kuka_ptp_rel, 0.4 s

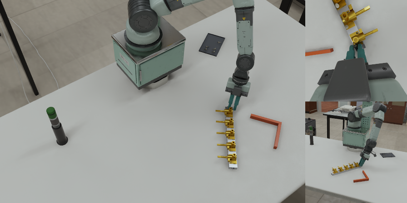R joints -61 62 -28 110 9 16 91, 390 175 33, 22 -30 -93, -81 -58 0, 13. Camera 962 -648 1276, -50 35 -79, 57 82 0

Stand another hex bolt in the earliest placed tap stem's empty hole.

PTP_REL {A1 -1.76, A2 -2.60, A3 -1.10, A4 1.14, A5 -0.12, A6 1.89, A7 0.18}
GRIP(38.4)
